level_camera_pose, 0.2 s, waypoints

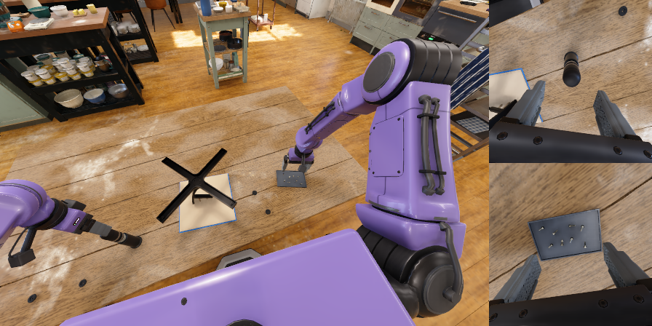R 235 650 408, 0 100 0, -100 0 3, 92. L -453 513 111, 0 100 0, -99 0 17, 72. Base. Camera 754, 0 83 56, 100 0 0
R559662352500600500400500503092 L387628278500600500401500517072 B500500500

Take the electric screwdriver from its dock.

R559663352500600500400500503092 L387630278500600500401500516072
